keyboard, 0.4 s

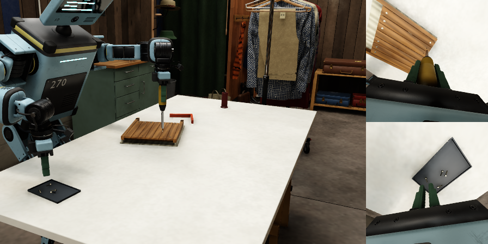R -452 510 1097, 0 100 0, 45 0 -90, 10. L -84 352 1528, -1 100 -1, 23 0 -97, 34. Base. Camera 1328, 0 29 96, 100 -2 0

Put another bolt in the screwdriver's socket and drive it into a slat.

R> a1 f3 s1 L> d1 f3 w1 x9
